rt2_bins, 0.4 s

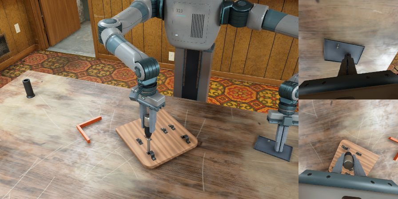R 731 -19 169, 0 0 -100, -37 -93 0, 31. L 521 505 18, 30 5 -95, -15 99 1, 3. Base. Camera 1486 259 857, -77 -28 -57, -33 94 -1

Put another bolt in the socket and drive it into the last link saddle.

0 128 128 123 128 128 128 211 130 119 160 127 137 140 254 128 128 128
